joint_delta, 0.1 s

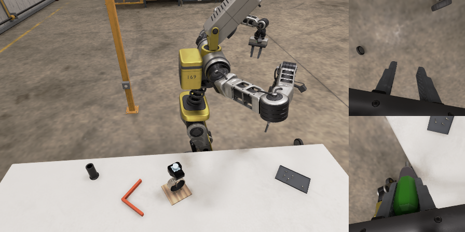R joints 121 70 -111 132 -77 89 75, 319 -255 298, 1 0 -100, -26 -97 0, 30. L joints 128 59 -124 106 -73 84 -84, 421 298 310, 0 -1 -100, -83 56 0, 36. Torso joints 456. Base. Camera -197 -1017 944, 3 76 -65, 100 -6 -3

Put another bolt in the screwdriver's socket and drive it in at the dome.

R503502502504502502502471 L503504500505499501502500 B527500500
